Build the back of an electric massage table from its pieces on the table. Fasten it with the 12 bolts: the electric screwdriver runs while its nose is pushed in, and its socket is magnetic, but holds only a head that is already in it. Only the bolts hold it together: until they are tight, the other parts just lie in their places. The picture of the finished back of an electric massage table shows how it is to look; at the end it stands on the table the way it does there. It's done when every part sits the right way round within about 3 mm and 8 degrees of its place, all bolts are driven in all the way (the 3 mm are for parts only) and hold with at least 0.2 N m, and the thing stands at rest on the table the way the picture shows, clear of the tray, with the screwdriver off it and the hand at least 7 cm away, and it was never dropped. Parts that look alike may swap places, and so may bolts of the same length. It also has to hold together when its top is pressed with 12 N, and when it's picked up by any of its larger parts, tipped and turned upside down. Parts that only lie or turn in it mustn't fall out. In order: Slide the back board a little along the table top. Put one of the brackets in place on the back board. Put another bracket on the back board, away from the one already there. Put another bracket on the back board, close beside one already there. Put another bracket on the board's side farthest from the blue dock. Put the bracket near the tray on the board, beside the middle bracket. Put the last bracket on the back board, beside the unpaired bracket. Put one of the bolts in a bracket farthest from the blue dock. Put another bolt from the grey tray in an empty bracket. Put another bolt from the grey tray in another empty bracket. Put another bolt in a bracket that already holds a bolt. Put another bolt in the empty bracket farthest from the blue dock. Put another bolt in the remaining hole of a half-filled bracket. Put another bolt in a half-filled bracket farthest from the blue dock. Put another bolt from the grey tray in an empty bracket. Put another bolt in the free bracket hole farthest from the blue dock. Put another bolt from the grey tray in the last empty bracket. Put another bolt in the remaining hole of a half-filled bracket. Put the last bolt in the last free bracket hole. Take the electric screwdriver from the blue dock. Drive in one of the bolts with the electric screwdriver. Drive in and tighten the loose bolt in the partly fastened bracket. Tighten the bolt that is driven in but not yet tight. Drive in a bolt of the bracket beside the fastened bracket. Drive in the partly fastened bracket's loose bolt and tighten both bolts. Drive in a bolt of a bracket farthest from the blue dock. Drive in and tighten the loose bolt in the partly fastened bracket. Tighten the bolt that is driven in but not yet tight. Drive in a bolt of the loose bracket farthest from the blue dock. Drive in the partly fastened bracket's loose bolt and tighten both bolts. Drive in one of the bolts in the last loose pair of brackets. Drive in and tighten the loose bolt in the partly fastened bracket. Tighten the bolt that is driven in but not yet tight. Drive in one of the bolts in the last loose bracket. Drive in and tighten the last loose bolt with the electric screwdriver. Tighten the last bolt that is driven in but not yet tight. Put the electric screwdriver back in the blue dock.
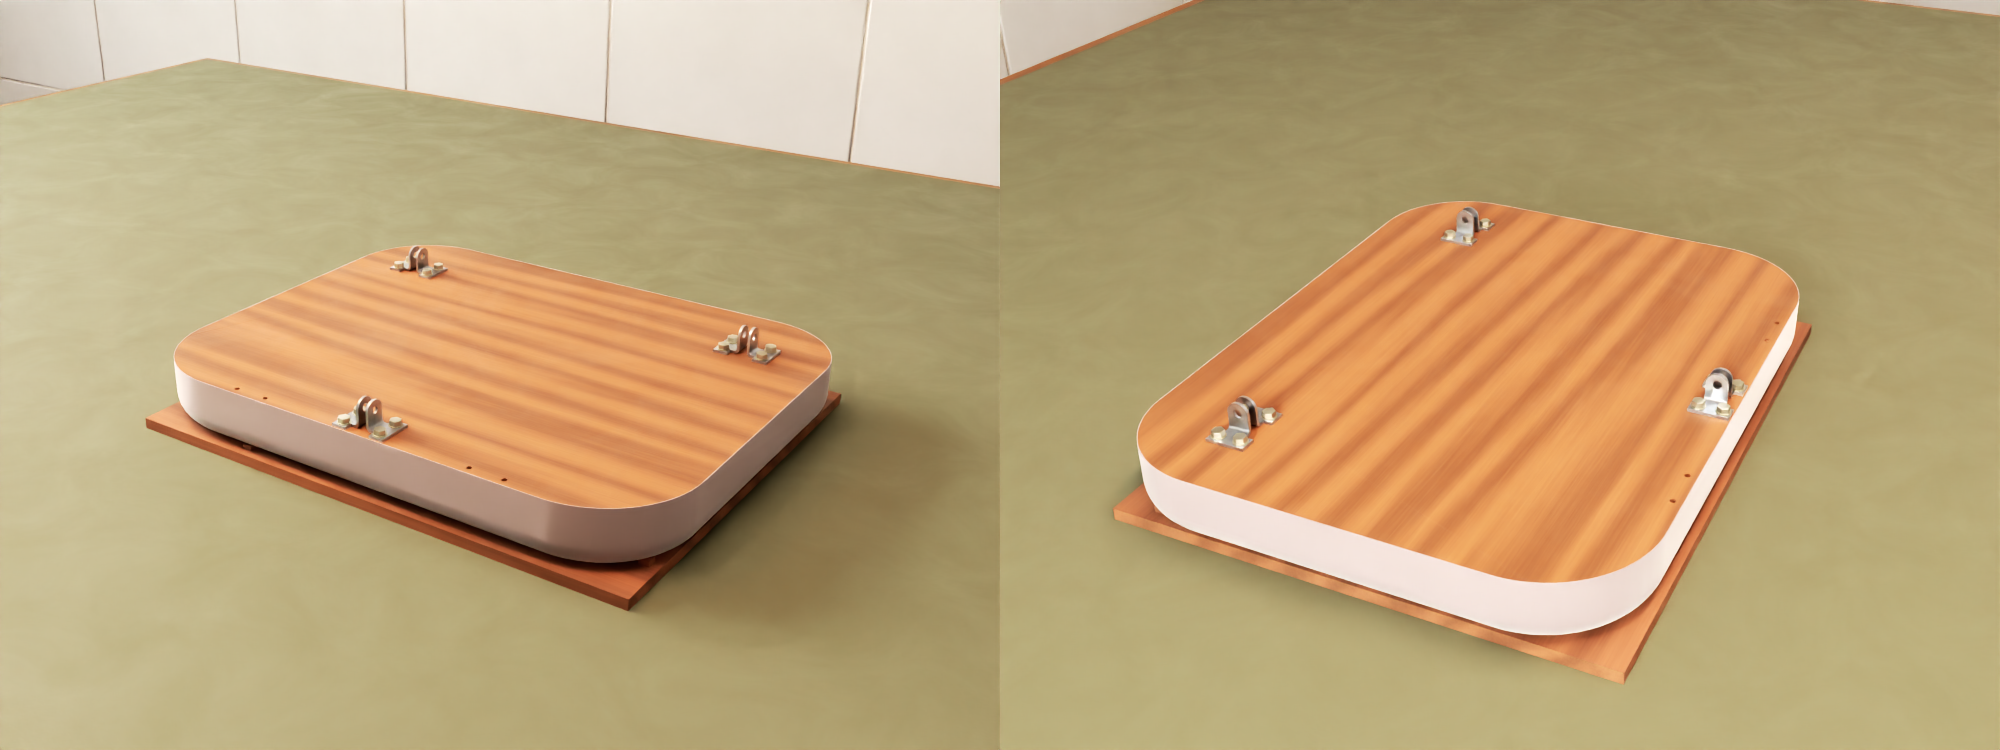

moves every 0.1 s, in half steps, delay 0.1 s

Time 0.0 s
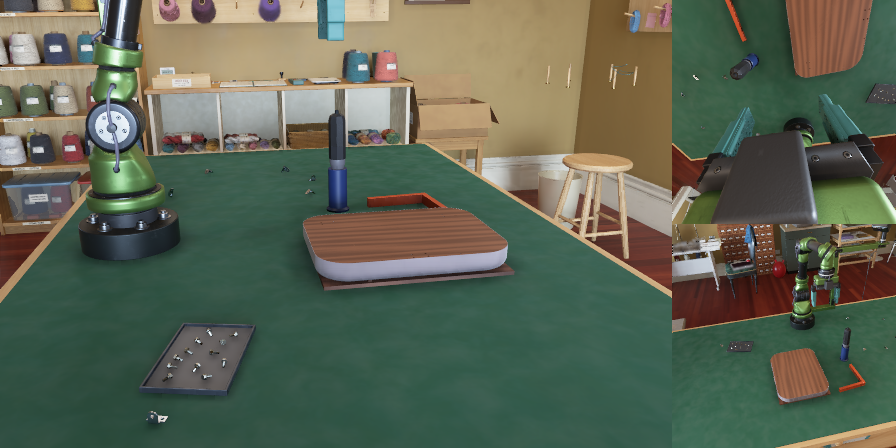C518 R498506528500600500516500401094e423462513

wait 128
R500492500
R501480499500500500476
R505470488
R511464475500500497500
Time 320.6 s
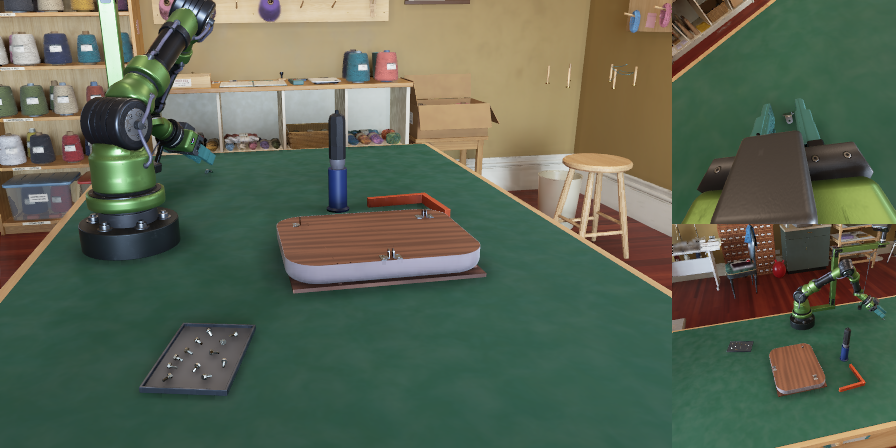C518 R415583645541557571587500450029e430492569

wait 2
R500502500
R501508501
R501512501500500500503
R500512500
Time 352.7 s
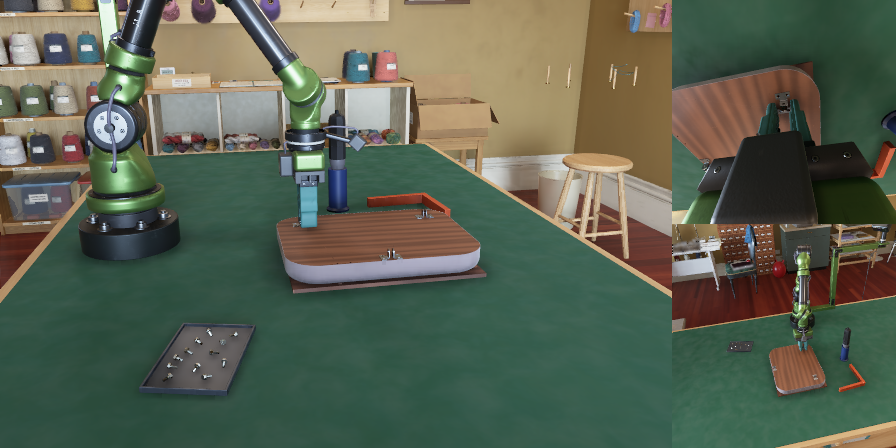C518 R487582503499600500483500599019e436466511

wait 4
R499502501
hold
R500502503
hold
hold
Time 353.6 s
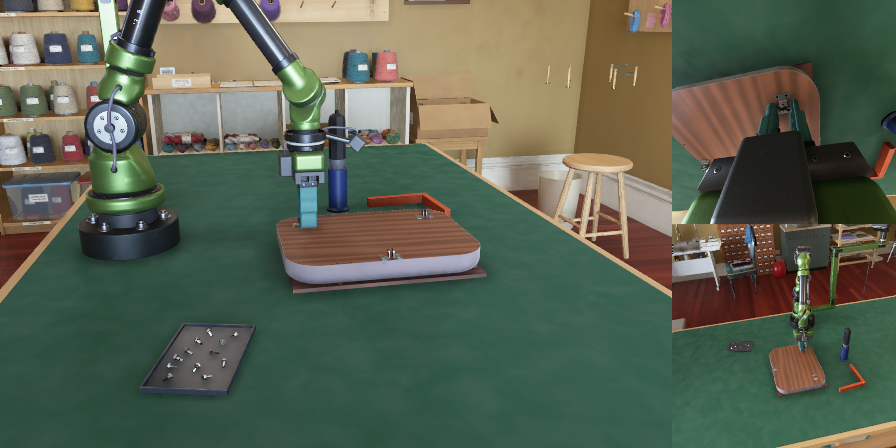C518 R487582504499600500483500599019e437466511

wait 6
R499498499
Re497498492
hold
hold
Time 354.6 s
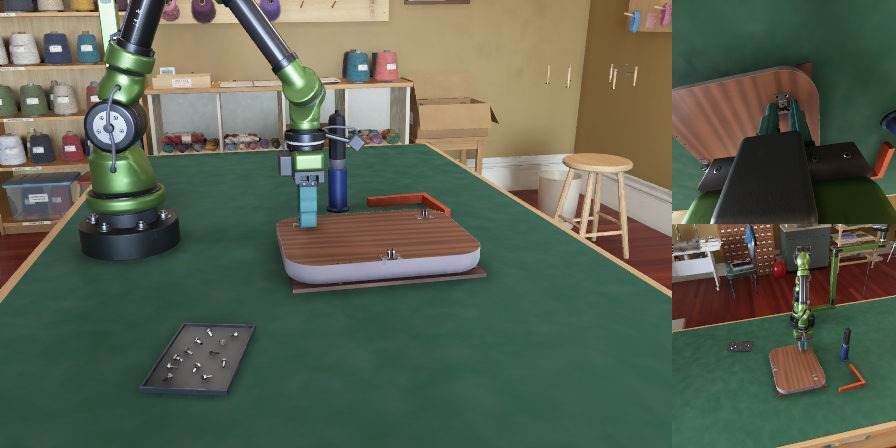C518 R487582504499600500483500599019e436466510

hold
R501500499
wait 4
R500500500500500500515
R500500500500500500506
hold
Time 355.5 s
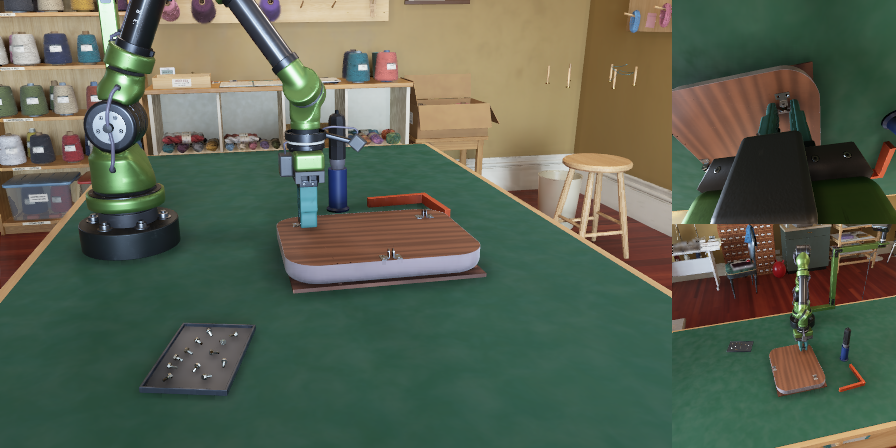C518 R487582503499600500483500599019e436466510

hold
R500500500500500500497
R500500500500500500497
hold
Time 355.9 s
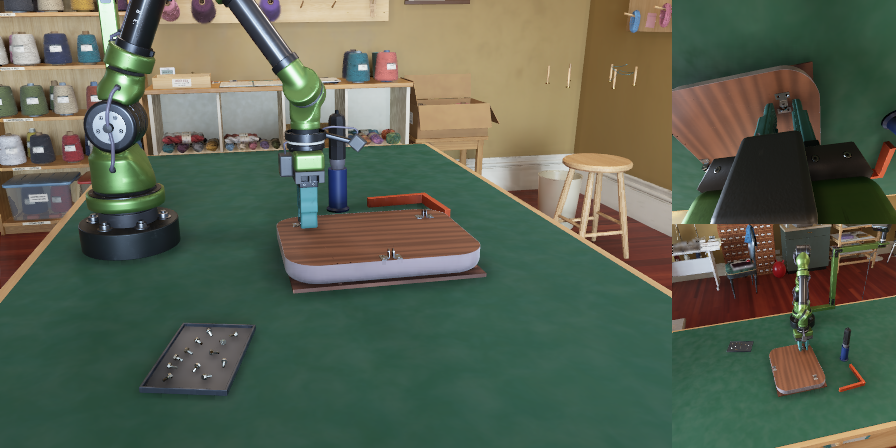C518 R487582503499600500483500599025e436466510

hold
R500500500500500500497
hold
hold
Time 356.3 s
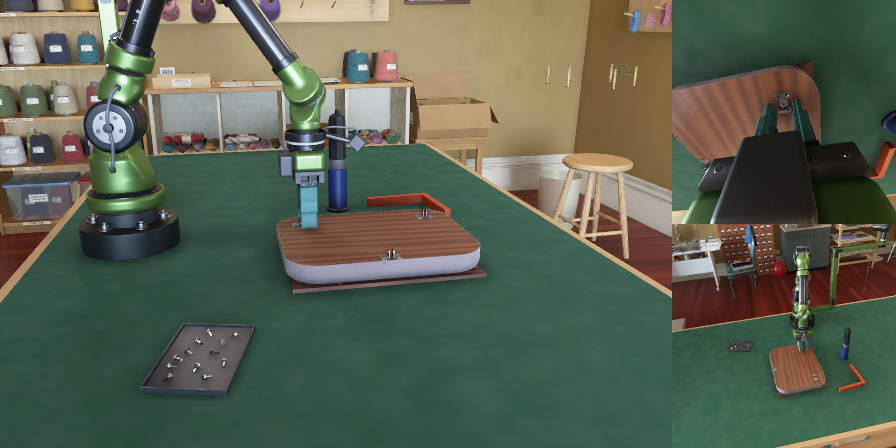C518 R487582503499600500483500599026e436466510

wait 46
R500494500
R500484500500500500497
R498470493501494499500
R498462482500486500500
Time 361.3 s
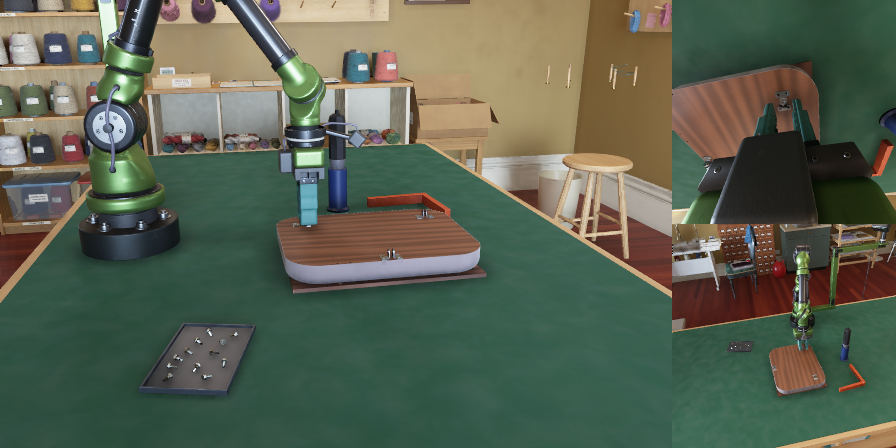C518 R487578503500600500482500598026e433465510

R492460458500476500500
R487462431500466500500
R480468412500460500497
R475476405499458501500
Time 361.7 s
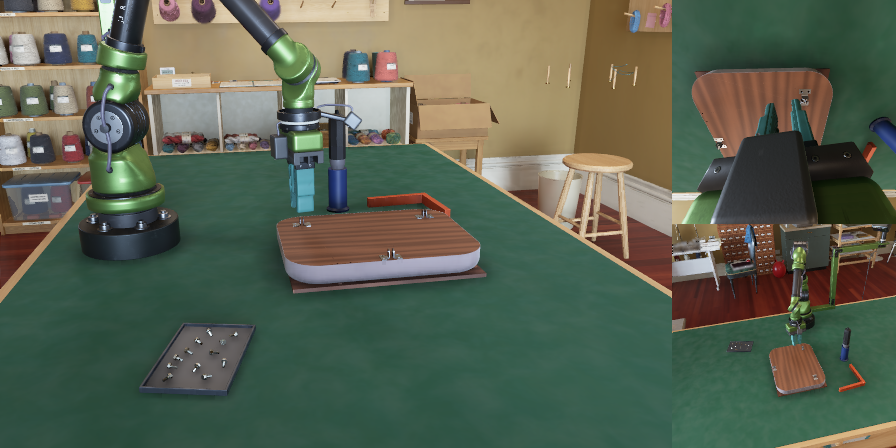C518 R484570490500600500460500592020e427463507

R474482404499458501497
R475484402500460500500
R475488402500462500497
R477490404499462501500
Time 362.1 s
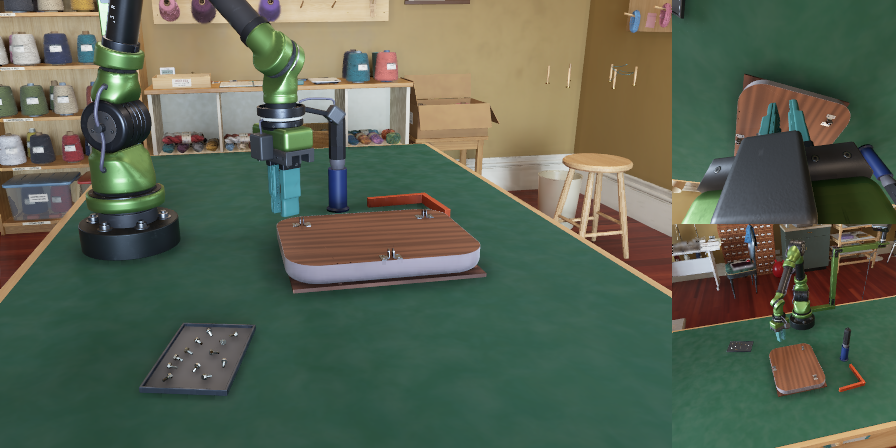C518 R479567469500600500435500576014e426463502

R475492405499462501497
R474496404500462500500
R475500402500462500500
R476500401500462500500
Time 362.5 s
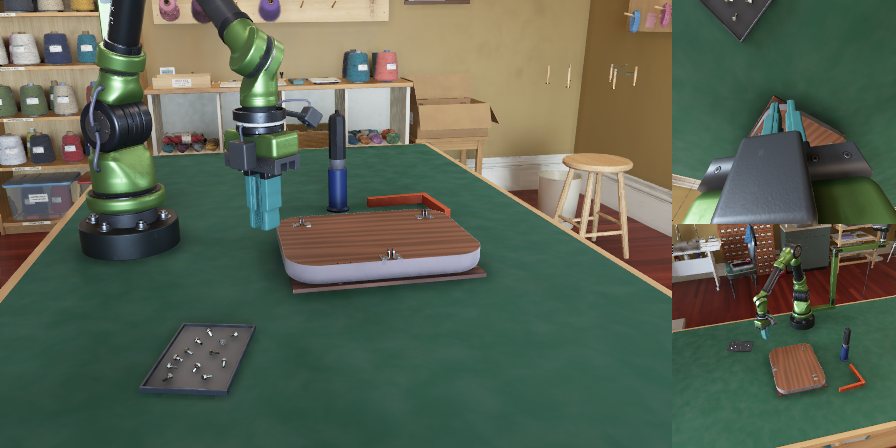C518 R473566448500600501417500555011e429465495

R475502399499462499500
R476504398497462500500
R476508398499462501500
R475510399500462500500
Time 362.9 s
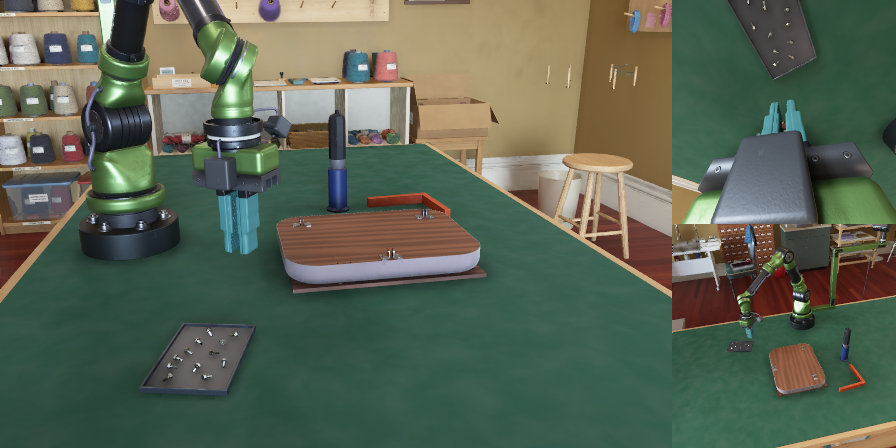C518 R468567426500600500405499530011e434470484

R477514404500462500500e525534445
R477516409499462499500e536540451
R482520419499464499500e536542457
R484520429497466500500e529542459
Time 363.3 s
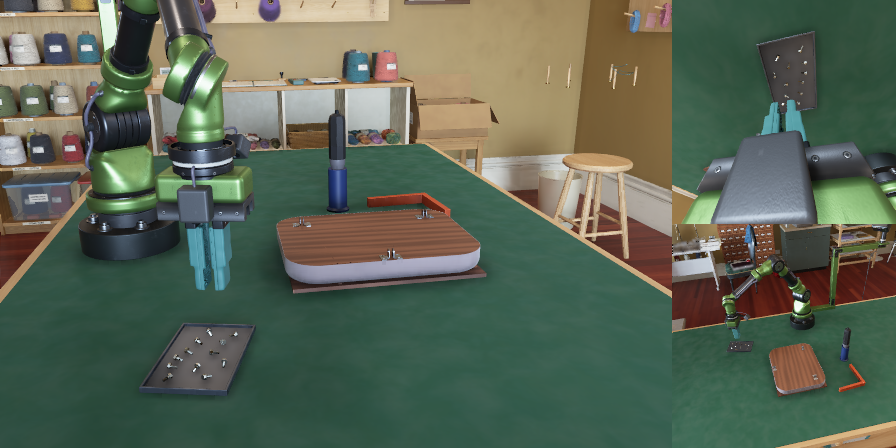C518 R463570407500600501400500503011e440478472

R487522445499470501500e522536466
R494524462500476500500e520530475
R497524476499484499500
R498522487499490499500e514516491
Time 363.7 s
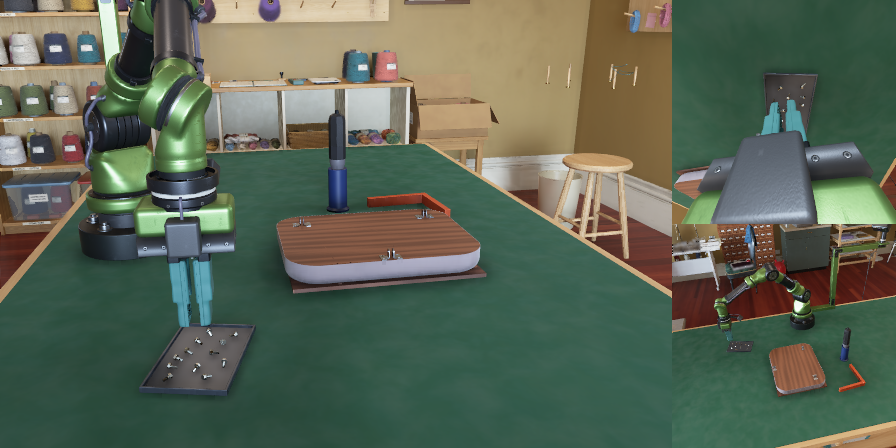C518 R461575398500600500401500485011e444485466

R498514493
R501506499
hold
hold
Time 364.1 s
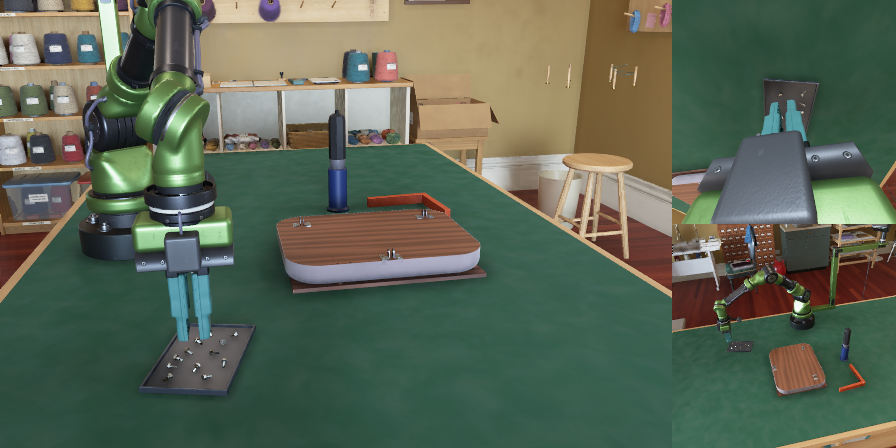C518 R461577397500600500401500483011e446486466

hold
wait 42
R500496500
R500488500
R500478500500498500503
